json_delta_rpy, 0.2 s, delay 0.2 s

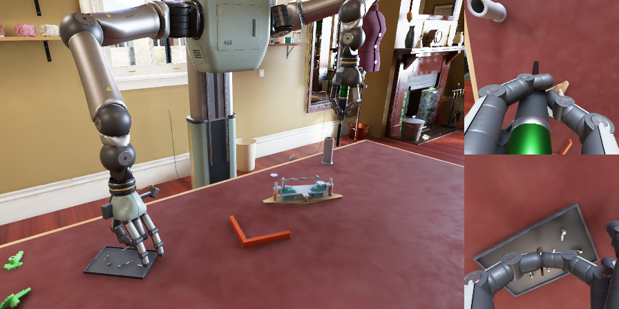R 463 -557 790, 9 -3 -100, 91 41 7, 0, tips 0 -8 128, 23 78 145, 0 5 130, -23 79 145. L 460 212 1028, 0 0 -100, 100 0 0, 22, tips 0 12 144, 23 3 140, 0 -28 148, -23 3 140. Base. Camera 1121 -671 1256, -79 50 -35, 54 84 -2

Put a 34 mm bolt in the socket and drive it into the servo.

{"right": {"position": {"x": -4.5, "y": 9.9, "z": 4.3}, "rotation": {"roll": 2.0, "pitch": 0.4, "yaw": -2.4}}, "left": {"position": {"x": -2.7, "y": -22.9, "z": -5.7}, "rotation": {"roll": -3.2, "pitch": 0.0, "yaw": 0.0}, "grip": 0.06}}
